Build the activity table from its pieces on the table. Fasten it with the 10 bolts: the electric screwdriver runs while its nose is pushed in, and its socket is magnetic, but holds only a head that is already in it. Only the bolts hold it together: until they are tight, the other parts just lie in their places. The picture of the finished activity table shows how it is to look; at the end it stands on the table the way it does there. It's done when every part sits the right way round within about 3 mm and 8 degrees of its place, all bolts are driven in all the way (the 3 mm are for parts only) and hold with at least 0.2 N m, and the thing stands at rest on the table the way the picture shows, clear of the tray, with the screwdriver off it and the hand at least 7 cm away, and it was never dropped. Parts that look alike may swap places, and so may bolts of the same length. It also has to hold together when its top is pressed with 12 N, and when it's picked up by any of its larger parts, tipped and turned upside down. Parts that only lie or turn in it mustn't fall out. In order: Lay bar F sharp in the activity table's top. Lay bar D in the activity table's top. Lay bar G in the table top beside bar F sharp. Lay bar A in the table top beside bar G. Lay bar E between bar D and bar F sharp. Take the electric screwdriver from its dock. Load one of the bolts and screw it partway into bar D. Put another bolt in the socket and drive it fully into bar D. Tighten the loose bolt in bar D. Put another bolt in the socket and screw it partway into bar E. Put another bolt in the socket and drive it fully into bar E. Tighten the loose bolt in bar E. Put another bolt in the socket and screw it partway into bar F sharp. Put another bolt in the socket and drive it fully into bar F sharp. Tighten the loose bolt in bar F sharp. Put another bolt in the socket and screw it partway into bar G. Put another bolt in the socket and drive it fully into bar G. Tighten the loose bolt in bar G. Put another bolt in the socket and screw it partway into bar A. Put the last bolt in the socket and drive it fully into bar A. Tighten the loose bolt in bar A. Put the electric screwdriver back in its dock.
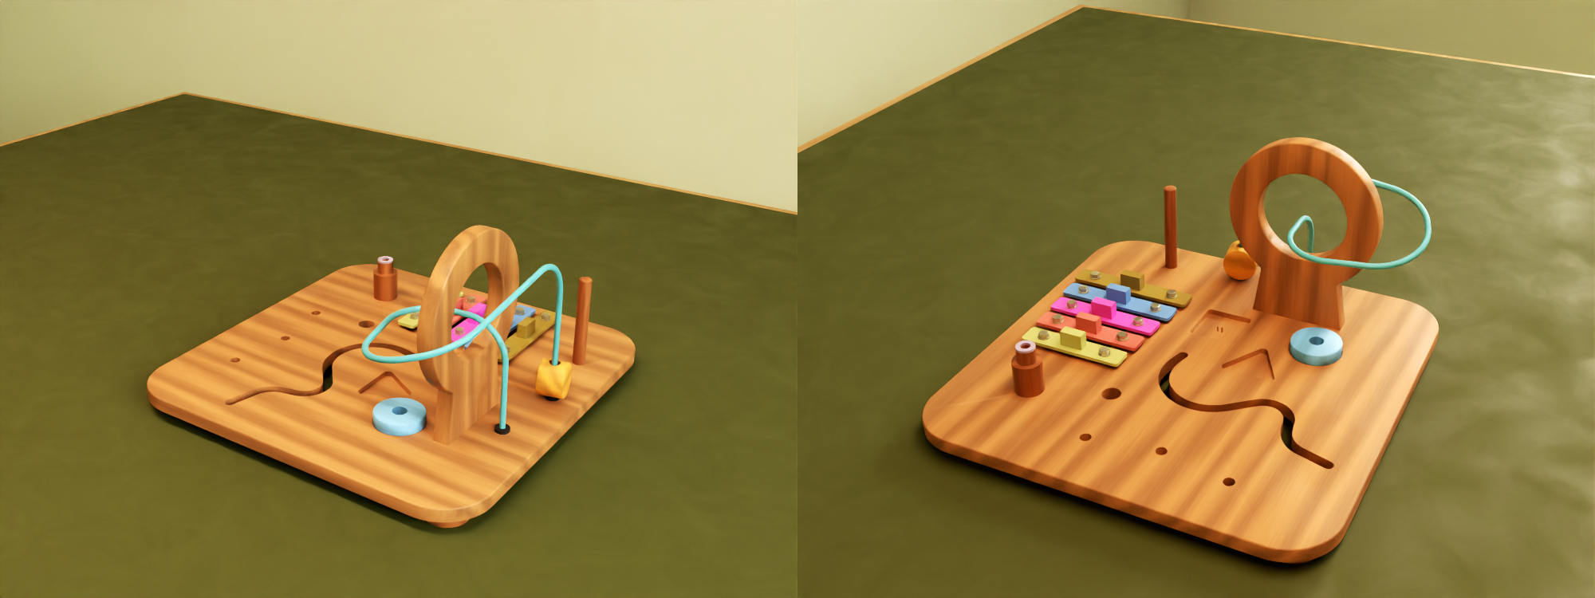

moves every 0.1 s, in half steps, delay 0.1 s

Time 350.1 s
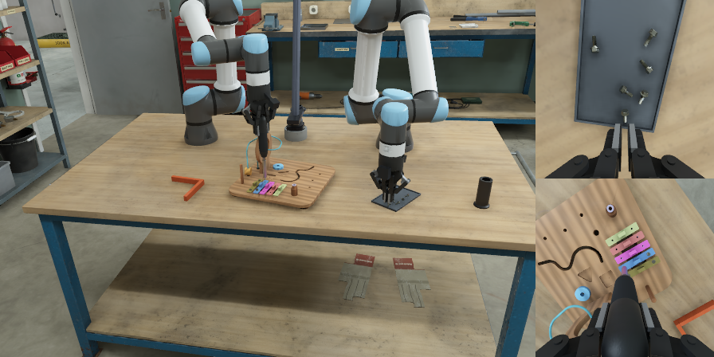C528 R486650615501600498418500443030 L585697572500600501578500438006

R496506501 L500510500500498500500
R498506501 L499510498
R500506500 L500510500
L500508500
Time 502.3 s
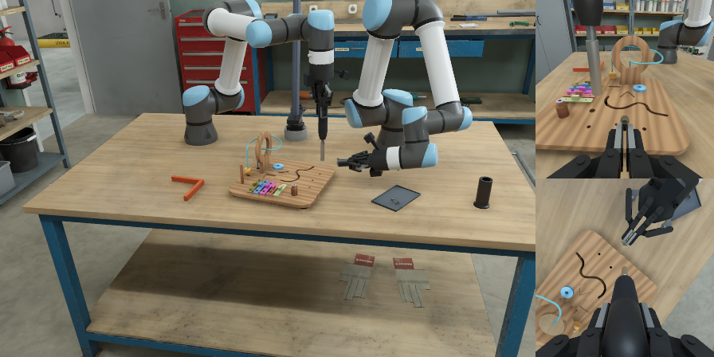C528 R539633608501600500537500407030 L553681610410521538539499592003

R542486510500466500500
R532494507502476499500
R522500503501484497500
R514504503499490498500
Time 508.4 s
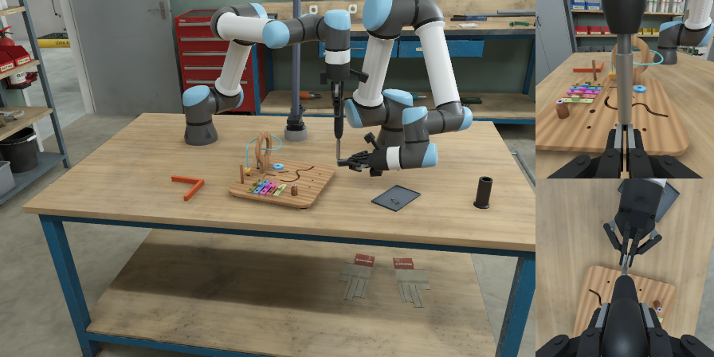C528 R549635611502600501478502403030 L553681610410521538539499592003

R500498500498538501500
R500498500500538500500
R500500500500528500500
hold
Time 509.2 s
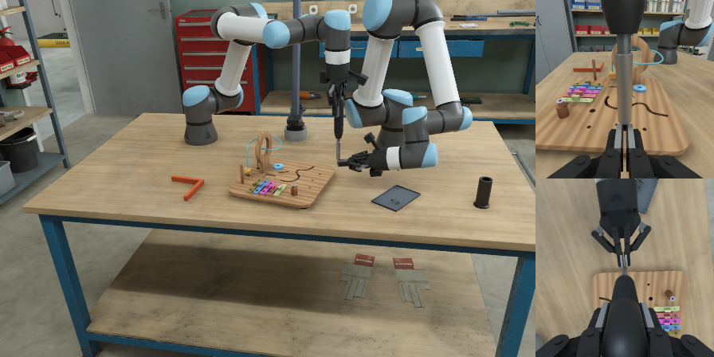C528 R549635611502600501455502411030 L553681610410521538538499592003

hold
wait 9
L500498500500500500514
L500500500500500500506
hold
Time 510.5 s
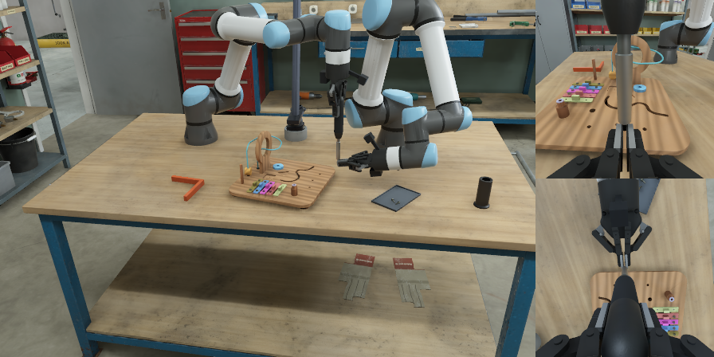C528 R549635611501600501455501411030 L553681610410521538538499592016

hold
hold
hold
hold
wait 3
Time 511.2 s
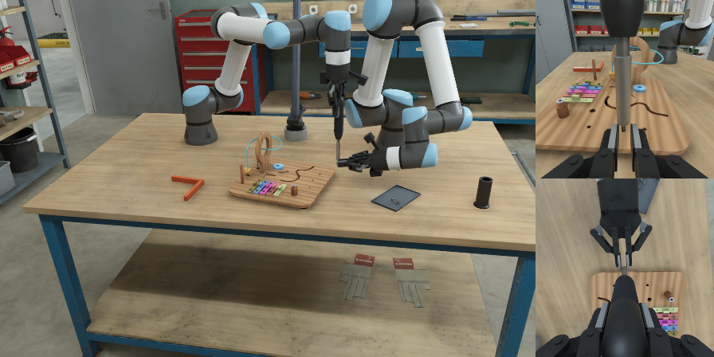C528 R549636611501600500455501411030 L553681610410521538538499592012

hold
hold
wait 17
R500490500 L508500497
R500480500 L519500493
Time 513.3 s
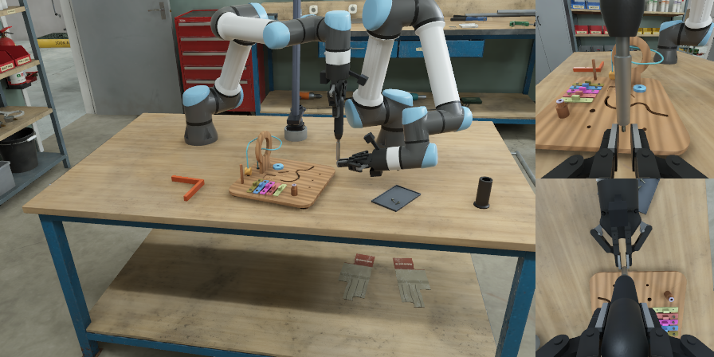C528 R549636611501600500455501411030 L553681610410521538539499592012

R493474498500502500500 L531500487495502498500
R483476500500504500500 L541502479488504496500
R463488498500510500500 L541506472473508489500
R442508498500516500500 L536510470457512481500
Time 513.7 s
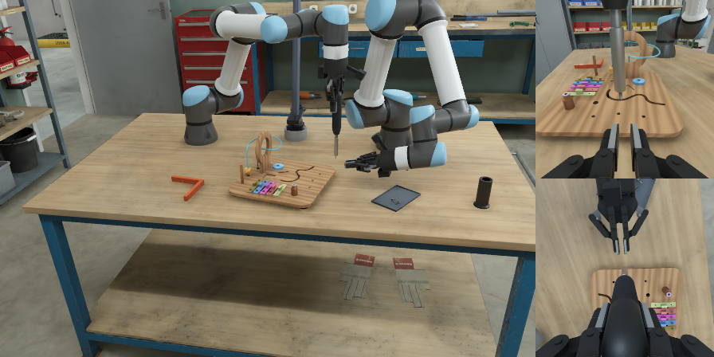C528 R546631611501600500453501412030 L560682607411526538540504591012

R420522497500522500500 L531512469448516479500
R408528497498526501500 L531514468444520475496
R401530497498528501500 L531514468446524473500
R403530497499526503500 L533514467447528472500
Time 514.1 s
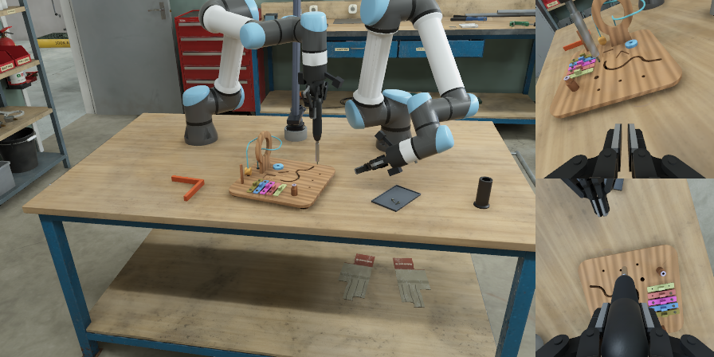C528 R526637610502600499437501423030 L568685599424556533557532576006

R405530496501526502500 L532514465449530472500
R409528497500526500500 L532512465451532471500
R418526498498522501500 L534512464452536468500
R434520499499518503500 L534512464456538467500
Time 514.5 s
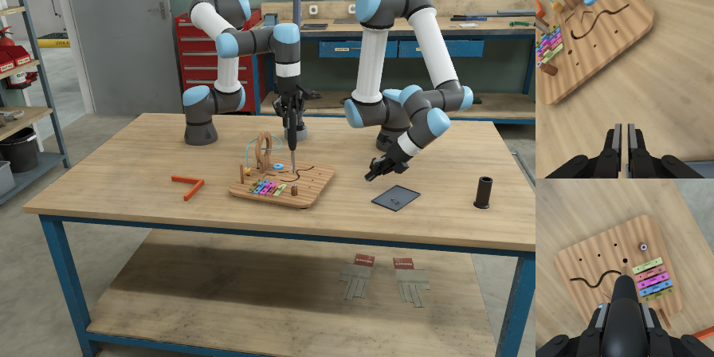C528 R506644609502600499423500436030 L576688591445580524580541545006

R453516500499514503500 L534512464461540467500
R468514499500510500500 L532512465462542465500
R480512499500504500500 L532512465466544464500
R485512499501504502500 L533512467470544464500
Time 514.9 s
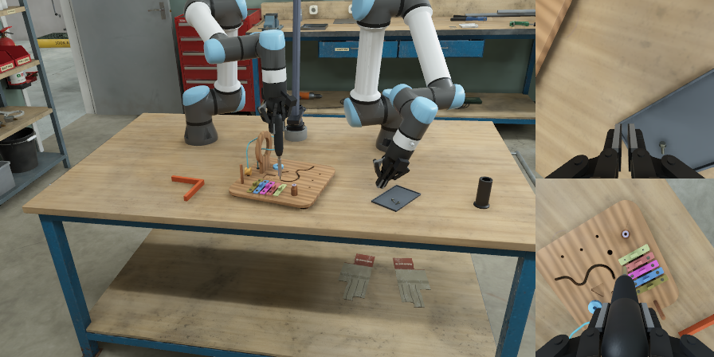C528 R499647609501600498419500442030 L582691585469594514595530512006

R489512500 L530512470477540466500
R493512498 L523514475483532470500
R496508499 L518514481487526477500
L512514487490520484500
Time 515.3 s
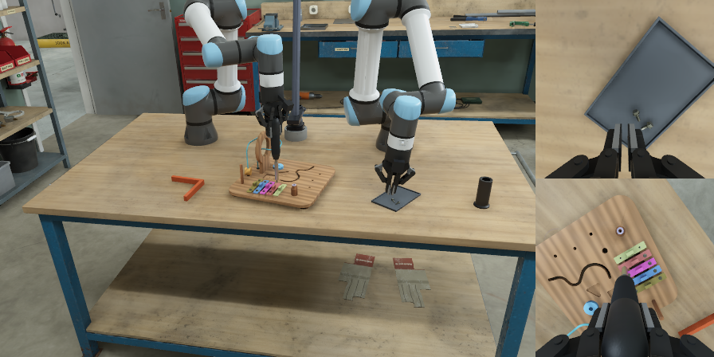C528 R496650609500600499418499443030 L589693578493600505598508482006

L508516493494512489500
L503516497497506492500
L500510500
L500504500
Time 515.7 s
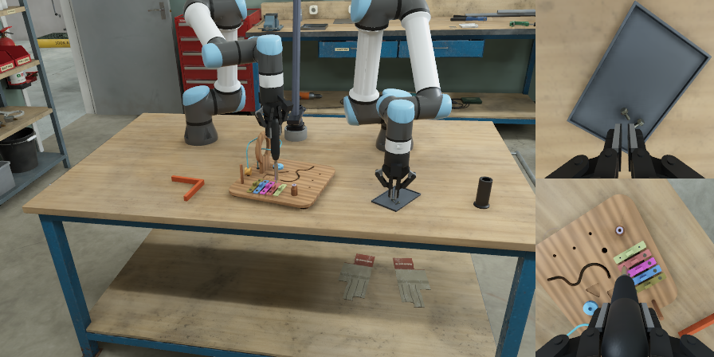C528 R496651609500600499418499443030 L590697577500600502597500474006

hold
hold
hold
hold
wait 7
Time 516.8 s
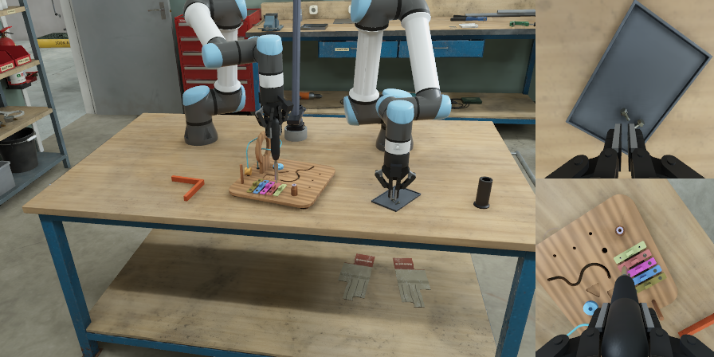C528 R496651609500600499418499443030 L590697577500600501597500474006

hold
hold
hold
hold
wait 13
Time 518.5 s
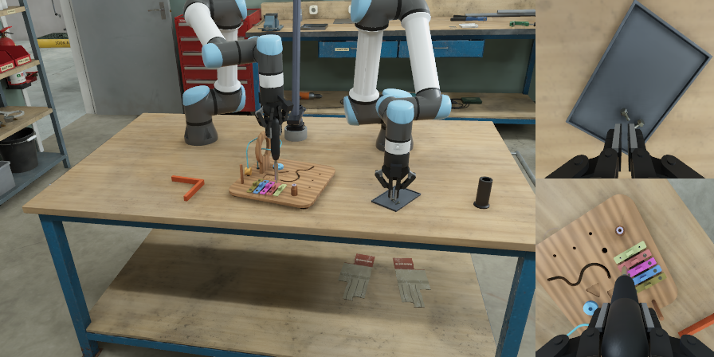C528 R496651609500600499418499443030 L590697577500600501597500474006

hold
hold
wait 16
R502502499 L502502499500492500500
R502506499 L502504499500484500500
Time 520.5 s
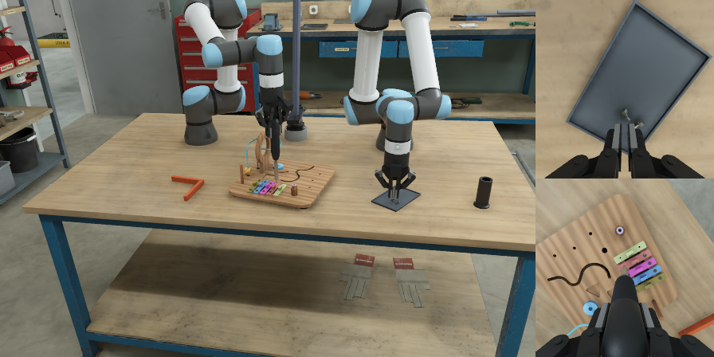C528 R496651609500600499418499443030 L590697577500600501597500474006

R500506500 L502506499500478500500
R500504500 L502508499500478500500
R500504500 L502508499500484500500
L502508499
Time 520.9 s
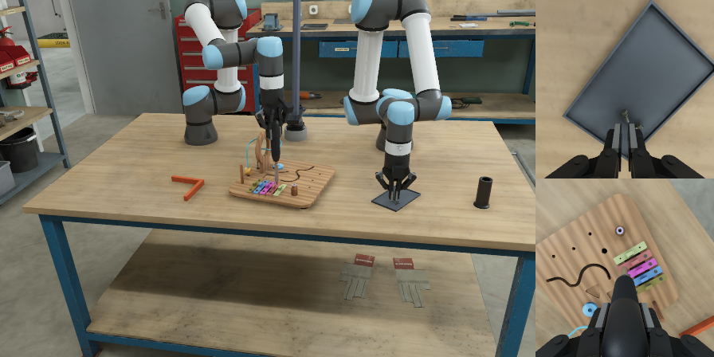C528 R497652609500600499418499443030 L591698577500600502599500488006

R500502500 L500508500
L500508500
L499504503
R500498500 L500500506
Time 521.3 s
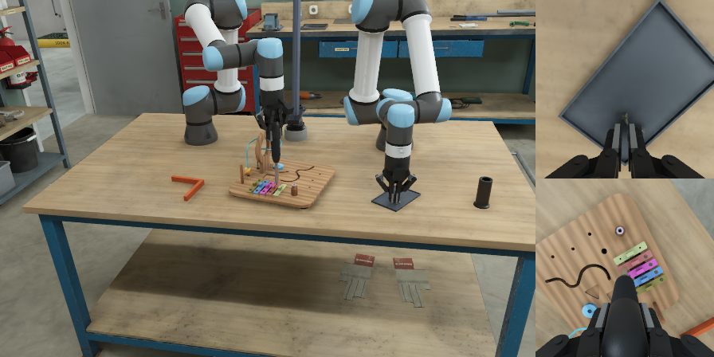C528 R497653609500600499418499443030 L591700576500600501600500491006

L501498508
L501500508
L501500508
L502500510
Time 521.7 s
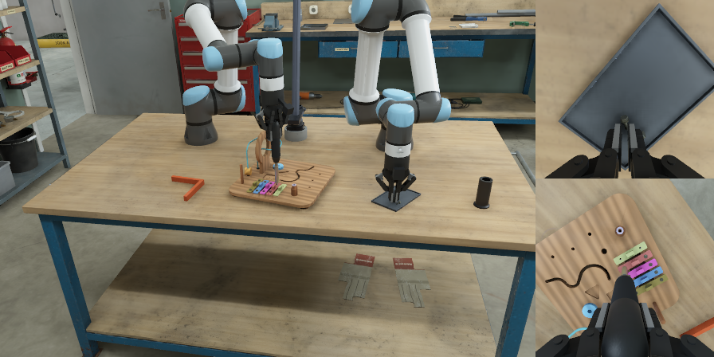C528 R497653609500600499418499443030 L591700578500600501600500491006

L502500510
L501500508
L500500506
L500500506
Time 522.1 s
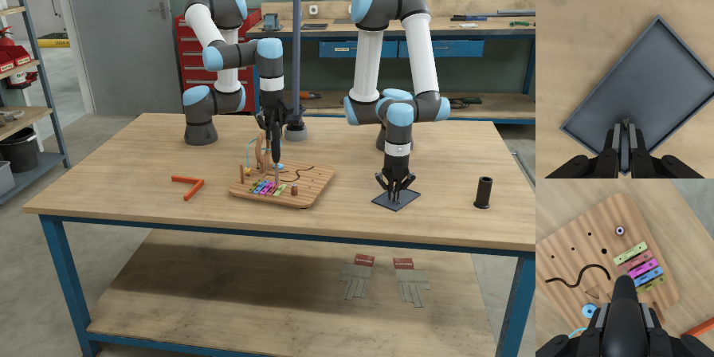C528 R497653609500600499418499443030 L591700580500600501600500491006

L501498502
L499496498
L499492496
L499488498
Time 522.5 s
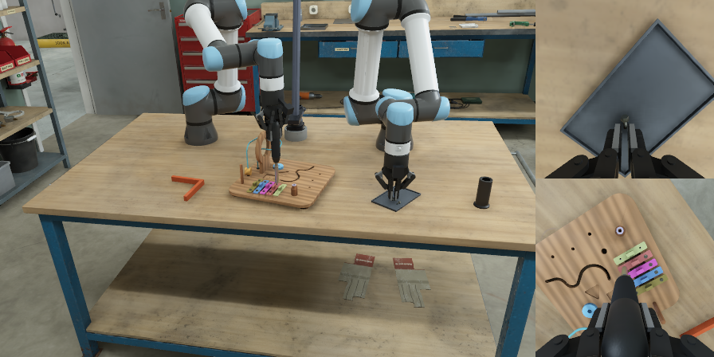C528 R497653609500600499418499443030 L591700581500600501600500491006

L501488497
L502488499
hold
hold
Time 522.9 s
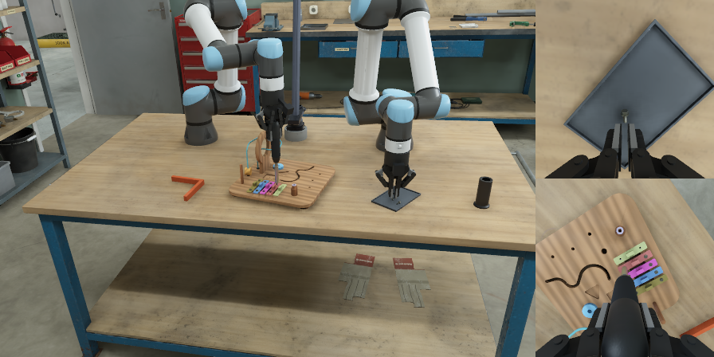C528 R497653609500600499418499443030 L591697580500600501600500491006

hold
hold
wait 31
R500500500 L500500500500494500500
R500502500 L500504500500486500500
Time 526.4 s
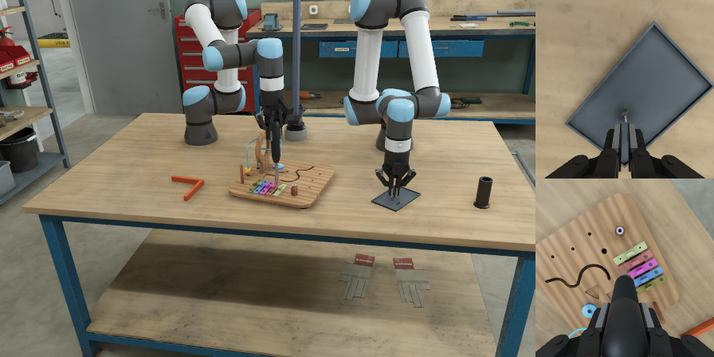C528 R497653609500600499418499443030 L591697580500600501600500493006

R501504502 L502506499500476500500
R501504502 L504508499500468500500
R500502500 L502508499498472501500
R499500498 L502510499498484501500
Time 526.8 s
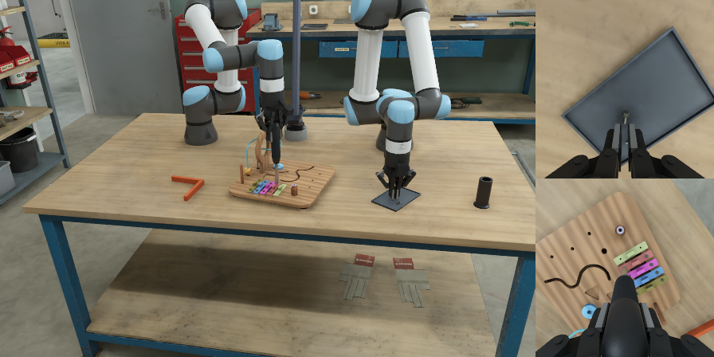C528 R497654609500600498418499443030 L592698580500600501599500511006

R500500500 L501510502500492500500
R500502500 L501508502
L500506500
L500506500
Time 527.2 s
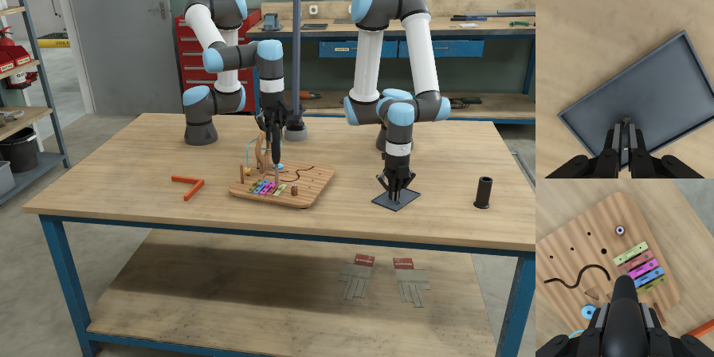C528 R497654609500600499418499443030 L592700580500600501599500516006

L500504500
L500504500
hold
hold
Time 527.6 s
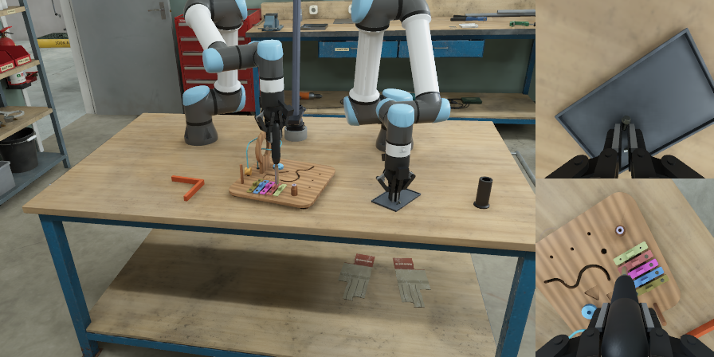C528 R497654609500600499418499443030 L592701580500600501599500516006

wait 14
L500500500500500500494
R500504500
R500506500
R500508500
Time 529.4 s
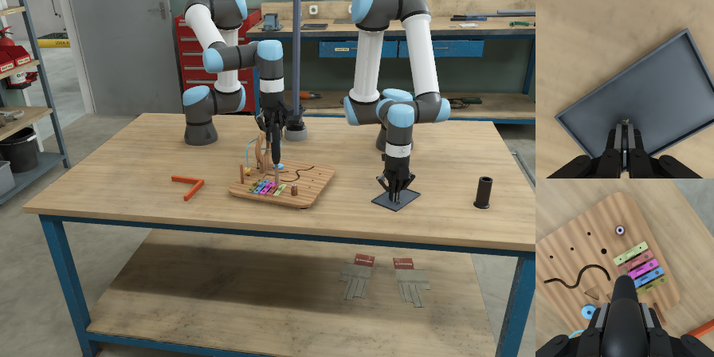C528 R497655609500600499418499443030 L592701580500600501599500516003

R500508500
R500508500
hold
hold
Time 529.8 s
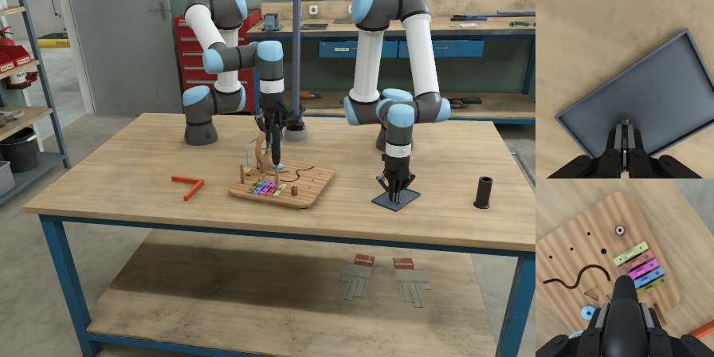C528 R497655609500600499418499443030 L592701580500600501599500516002

hold
R501508502
hold
hold
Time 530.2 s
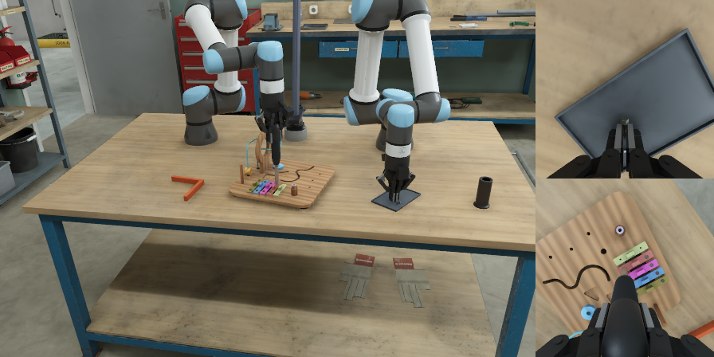C528 R497655609500600498418499443030 L592701580500600501599500516002

hold
hold
R500508500
hold
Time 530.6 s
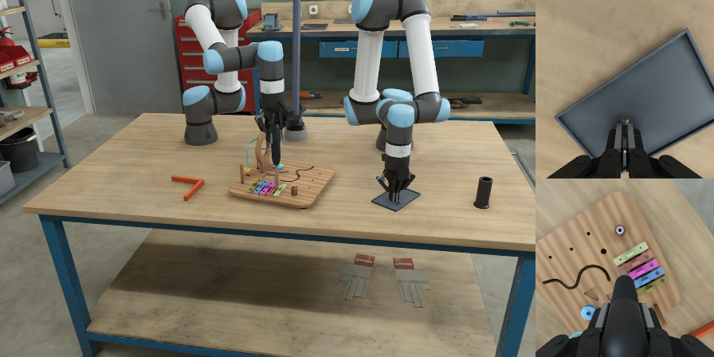C528 R497655609500600498418499443030 L592701580500600501599500516002

hold
hold
R500508500
hold
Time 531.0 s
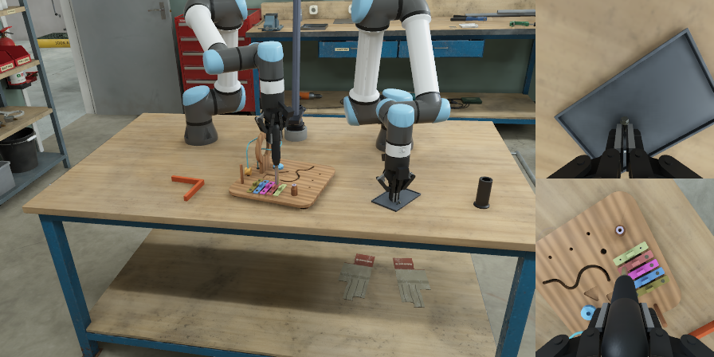C528 R497656609500600498418499443030 L592701580500600501599500516002

hold
hold
hold
hold
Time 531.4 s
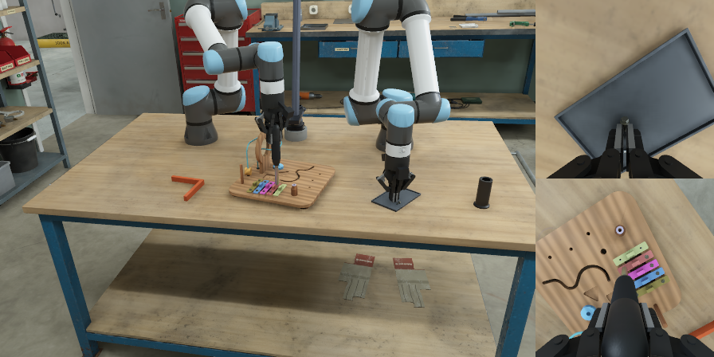C528 R497656609500600499418499443030 L592701580500600501599500516002

R501508502
hold
hold
hold
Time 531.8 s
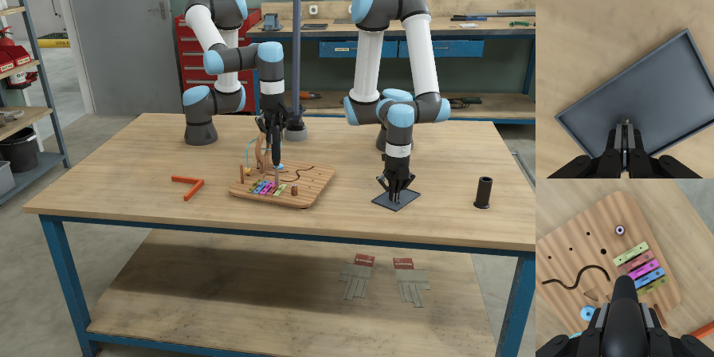C528 R497656609500600498418499443030 L592701580500600501599500516002

R500508500
hold
hold
R500506500
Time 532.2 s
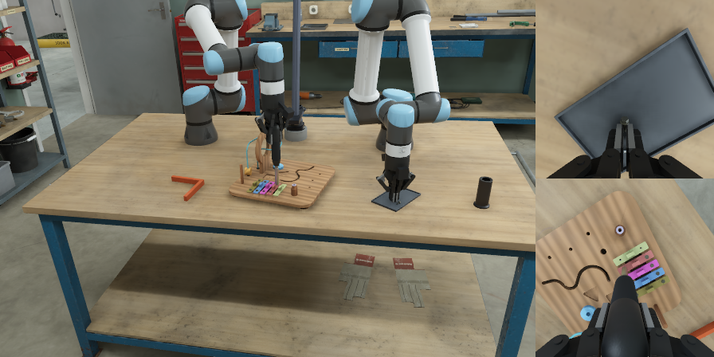C528 R497656609500600498418499443030 L592701580500600501599500516002

hold
hold
hold
hold
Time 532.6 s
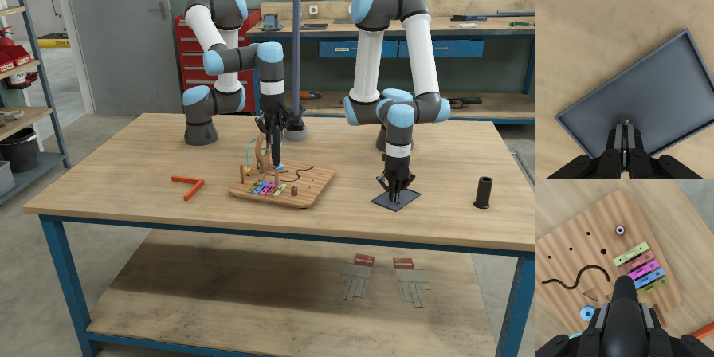C528 R497656609500600499418499442030 L592701580500600501599500516002

hold
hold
hold
hold
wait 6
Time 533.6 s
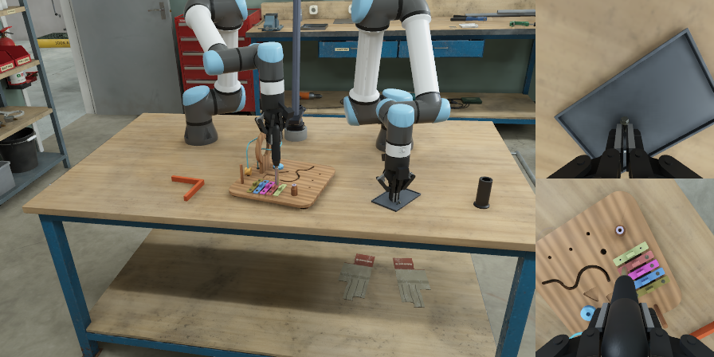C528 R497656609500600499418499443030 L592701580500600501599500516002

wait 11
R500504500 L500496500
R500500500 L500484500
R500494500 L496472501501498502500
R501490502 L489462506503492509500
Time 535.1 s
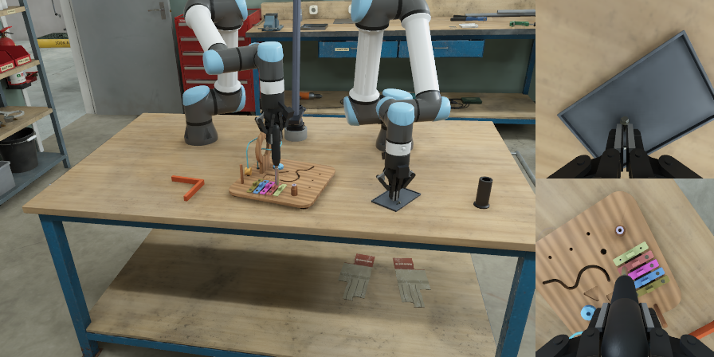C528 R497655609500600499418499443030 L592699580500600501599500516002

R500484500 L482464515509484518500
R500472500 L469474526517474530500
R497466492 L459484534525468540500
R490466478 L454486538531464544500
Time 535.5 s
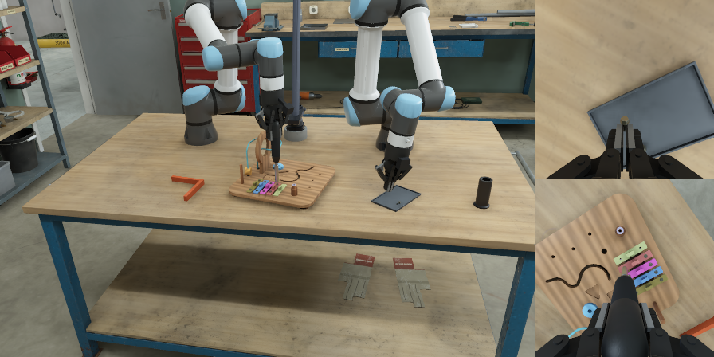C528 R497652609500600498418499443030 L586692585483598508594513531002

R483472464 L452488539534462547500
R475490456 L452488539538464546500
R475506454 L452486539542466544500
R480518463 L452486539545468543500
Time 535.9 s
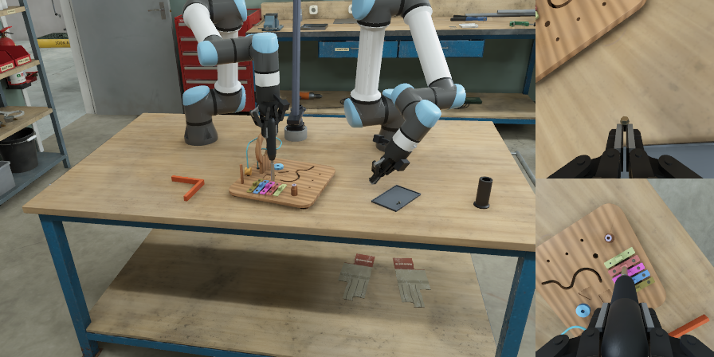C528 R492648601500600499418500443030 L576690593450583522574529560002

R489518476497502499500 L454484538547470541500
R493516488 L454484538550474539500
R498508494 L453484536552478539500
L457486533550480537500
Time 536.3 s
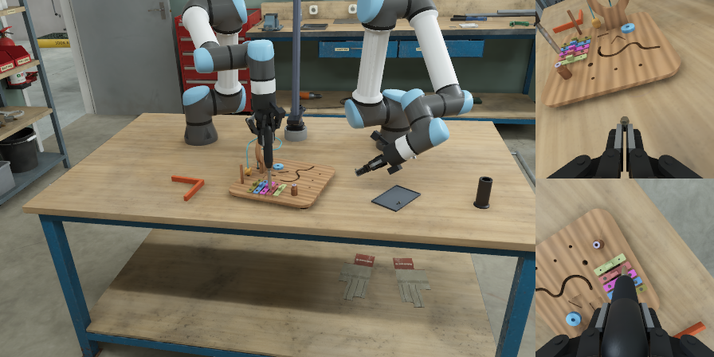C528 R490652596501600498417500444030 L565686602421551534549519585002

L462486531543486531500
L466488525534490524500
L471490519528494518500
L475494518519498512500
